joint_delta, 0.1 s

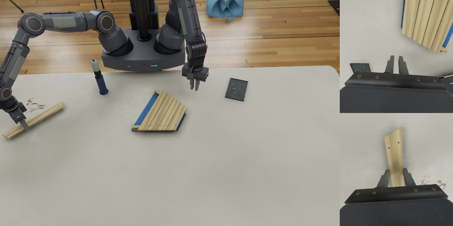R joints 43 56 18 52 -34 65 -152, 532 -549 31, 0 0 -100, -76 -66 0, 38. L joints -37 33 -54 115 10 40 137, 402 263 114, 0 1 -100, -41 -91 -1, 12. Torso joints 478. Base. Camera 1290 173 1011, -63 -2 -77, 1 100 -4

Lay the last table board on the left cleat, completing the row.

R499496501500501504500494 B500500500
